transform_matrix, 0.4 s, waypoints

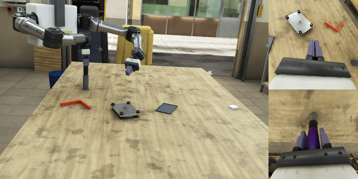R 277 98 188, 1 6 -100, 87 -50 -2, 38. L 594 201 184, 33 -78 -53, -92 -39 0, 1. Base. Camera 1885 -961 633, -69 66 -31, 67 74 6
right matrix: 0.501 0.865 0.013 0.277 0.863 -0.501 0.058 0.098 0.056 -0.018 -0.998 0.188; gripper: 0.038
left matrix: 0.208 -0.922 0.327 0.594 -0.488 -0.388 -0.782 0.201 0.848 0.003 -0.530 0.184; gripper: 0.001
base: 0.000 0.000 0.000

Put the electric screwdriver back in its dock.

right matrix: 0.501 0.866 0.015 0.277 0.864 -0.501 0.057 0.098 0.057 -0.015 -0.998 0.188; gripper: 0.052
left matrix: 0.207 -0.922 0.326 0.594 -0.488 -0.386 -0.783 0.201 0.848 0.003 -0.530 0.184; gripper: 0.010
